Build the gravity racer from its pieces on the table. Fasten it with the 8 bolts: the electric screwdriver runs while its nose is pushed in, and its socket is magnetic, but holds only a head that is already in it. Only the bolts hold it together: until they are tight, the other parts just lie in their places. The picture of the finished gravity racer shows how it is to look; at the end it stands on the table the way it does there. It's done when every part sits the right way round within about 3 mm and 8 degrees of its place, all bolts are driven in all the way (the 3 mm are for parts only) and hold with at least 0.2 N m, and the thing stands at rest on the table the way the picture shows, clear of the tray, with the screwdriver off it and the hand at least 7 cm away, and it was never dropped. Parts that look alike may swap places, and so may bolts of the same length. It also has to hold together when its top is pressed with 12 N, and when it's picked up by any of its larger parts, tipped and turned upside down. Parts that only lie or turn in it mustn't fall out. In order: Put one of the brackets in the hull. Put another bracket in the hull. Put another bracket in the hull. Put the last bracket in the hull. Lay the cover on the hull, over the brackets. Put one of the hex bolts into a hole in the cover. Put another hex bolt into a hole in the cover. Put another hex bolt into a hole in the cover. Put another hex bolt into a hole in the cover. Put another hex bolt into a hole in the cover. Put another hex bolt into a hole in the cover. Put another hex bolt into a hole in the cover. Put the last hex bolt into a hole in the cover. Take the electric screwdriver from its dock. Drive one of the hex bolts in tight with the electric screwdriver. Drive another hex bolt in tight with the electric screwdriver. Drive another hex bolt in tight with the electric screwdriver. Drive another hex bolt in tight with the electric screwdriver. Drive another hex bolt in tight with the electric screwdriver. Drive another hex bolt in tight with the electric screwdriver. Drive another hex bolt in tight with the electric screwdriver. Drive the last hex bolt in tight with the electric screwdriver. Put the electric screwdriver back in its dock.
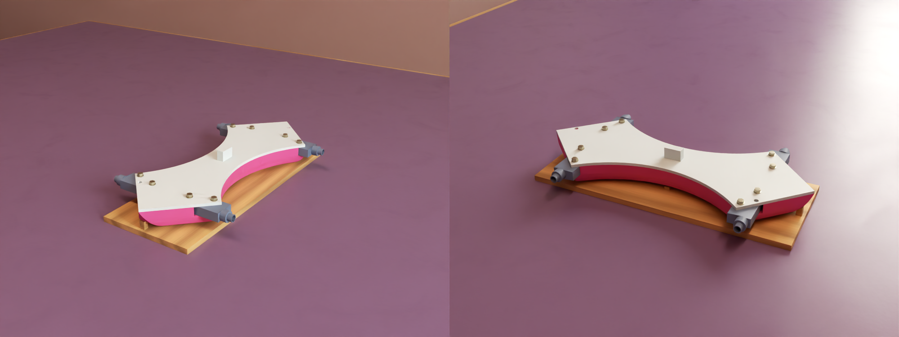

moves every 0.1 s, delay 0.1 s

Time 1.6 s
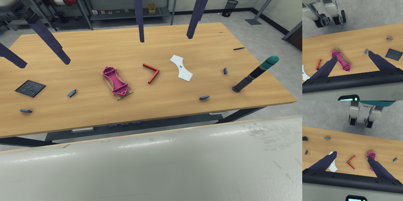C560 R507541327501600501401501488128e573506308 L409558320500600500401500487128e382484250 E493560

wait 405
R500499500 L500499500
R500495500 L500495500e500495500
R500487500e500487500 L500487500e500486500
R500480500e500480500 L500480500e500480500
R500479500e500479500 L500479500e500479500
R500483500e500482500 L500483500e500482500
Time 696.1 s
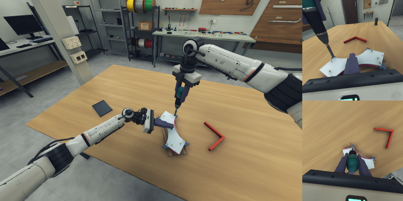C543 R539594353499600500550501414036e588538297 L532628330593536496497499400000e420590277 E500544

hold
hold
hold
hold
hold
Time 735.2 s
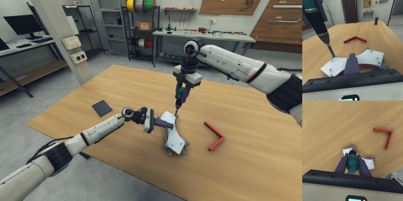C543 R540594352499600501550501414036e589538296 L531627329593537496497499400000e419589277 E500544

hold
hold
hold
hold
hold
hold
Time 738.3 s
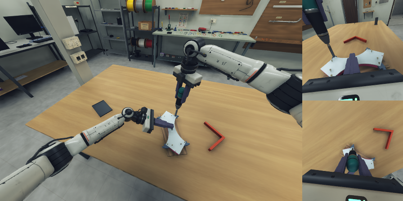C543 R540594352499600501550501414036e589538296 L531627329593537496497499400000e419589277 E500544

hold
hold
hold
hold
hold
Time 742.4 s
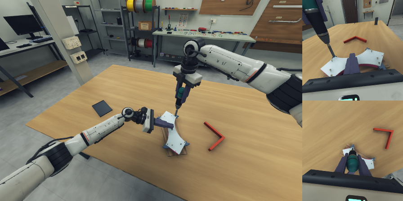C543 R540594352499600501550501414036e589538296 L531627329593537496497499400000e419589277 E500544

hold
hold
hold
hold
hold
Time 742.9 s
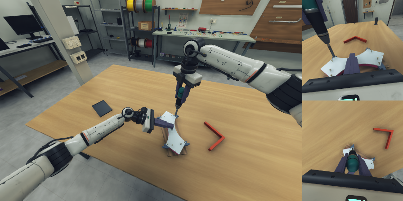C543 R540594352499600501550501414036e589538296 L531627329593537496497499400000e419589277 E500544

hold
hold
hold
hold
hold
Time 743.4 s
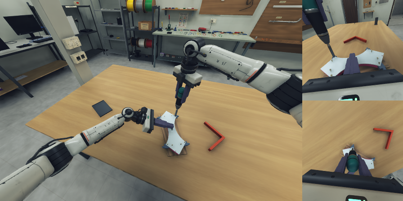C543 R540594352499600501550501414036e589538296 L531627329593537496497499400000e419589277 E500544

hold
hold
hold
hold
hold
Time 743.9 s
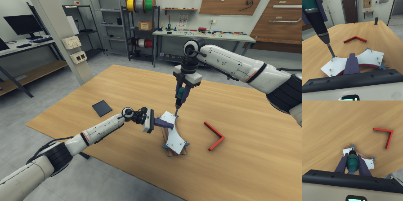C543 R540594352499600501550501414036e589538296 L531627329593537496497499400000e419589277 E500544

L500502500
L500503500
L500502500
L500502500
L500503500
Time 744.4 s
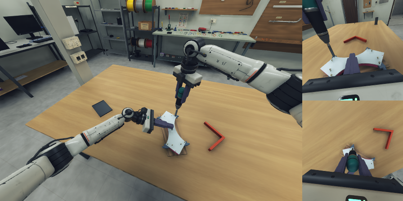C543 R540594352499600501550501414036e589538296 L531628330593537496497499400000e420590277 E500544

L500504500
hold
hold
hold
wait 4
L499505499
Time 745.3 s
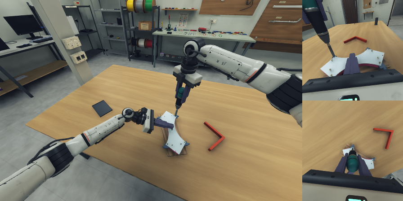C543 R540594352499600501550501414036e590538296 L532628330593536496497499400000e420590277 E500544

hold
R500502500
R500504500 L499505500
R500505500
R501506500
R501506500
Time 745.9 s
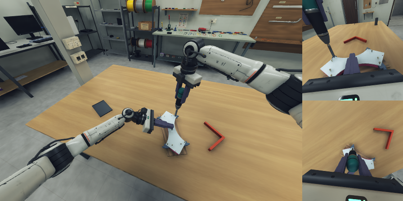C543 R540595352499600501551501414036e590538296 L532628330593536496497499400000e420590277 E500544

R501506500
R500507500
hold
R501507500
R501508500
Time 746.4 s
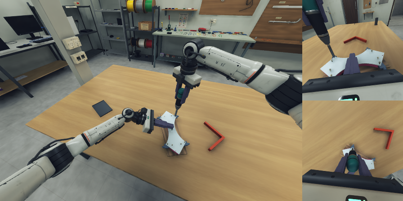C543 R540595352500600501550501414036e589539297 L532628330593536497497499400000e420590277 E500544

hold
hold
hold
R501508500
hold
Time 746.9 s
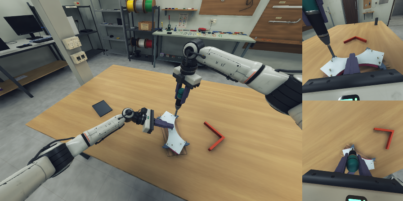C543 R540596352500600501551501414036e589539297 L532628330593536496497499400000e420590277 E500544

hold
R501508500
hold
hold
R501508500
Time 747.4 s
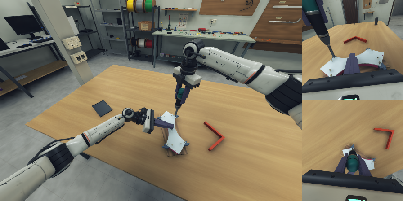C543 R540596352499600501551501414036e589539297 L532628330593536497497499400000e420590277 E500544

L499506500
R501508500
hold
hold
R501508500
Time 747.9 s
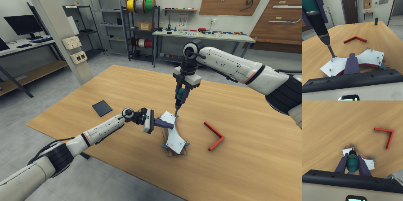C543 R540596352499600501551501414036e590539297 L532628330593536497497499400000e420590277 E500544

hold
R501508500
hold
R501508500
hold
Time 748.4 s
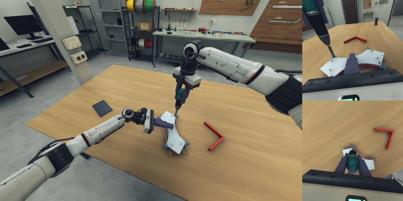C543 R540596352499600501551501414036e590539296 L532628330593536497497499400000e420590277 E500544

R501509500
hold
R501508500
hold
hold
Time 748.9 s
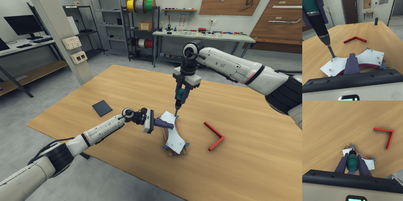C543 R540596352499600501551501414036e590539297 L532628330593536496497499400000e420590277 E500544

hold
hold
R501508500
hold
hold
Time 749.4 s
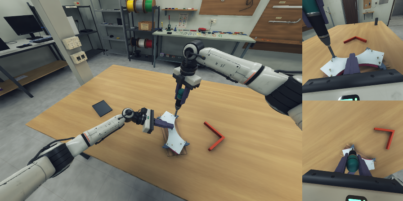C543 R540596352499600501551501414036e590539296 L532628330593536497497499400000e420590277 E500544

hold
R501508500
hold
hold
hold
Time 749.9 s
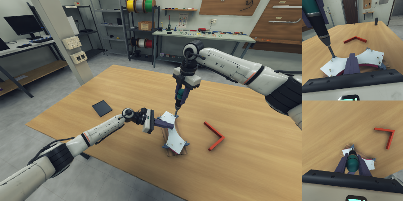C543 R540597352499600501551501414036e590539296 L532628330593536497497499400000e420590277 E500544

hold
hold
hold
hold
hold
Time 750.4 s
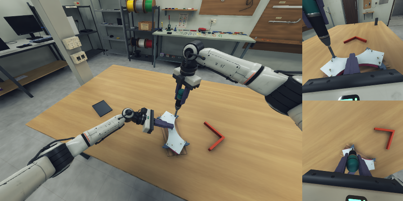C543 R540597352499600501551501414036e590539296 L532628330593536497497499400000e420590277 E500544

hold
hold
R501508500
hold
hold
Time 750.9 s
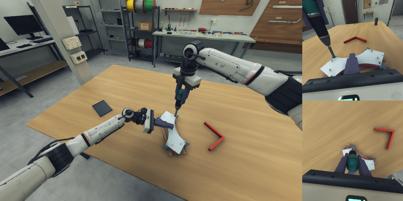C543 R540597352499600501551501414036e590539296 L532628330593536497497499400000e420590277 E500544

hold
R500509500
hold
hold
R501509500
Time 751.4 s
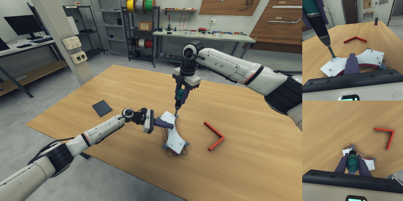C543 R540597352500600501551501414036e589539297 L532628330593536497497499400000e420590277 E500544

hold
hold
Re499512499
hold
hold
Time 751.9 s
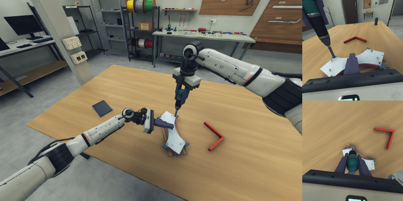C543 R540597352500600501550501414036e589542297 L532628330593536496497499400000e420590277 E500544

hold
hold
hold
hold
hold
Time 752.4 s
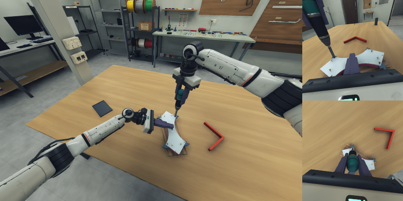C543 R540597352500600501550501414036e589542297 L532628330593536497497499400000e420590277 E500544

hold
hold
hold
hold
hold
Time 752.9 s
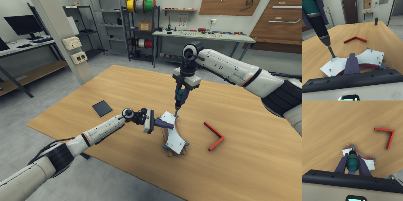C543 R540597352500600501550501414036e589542297 L532628330593536497497499400000e420590277 E500544

hold
hold
hold
hold
hold
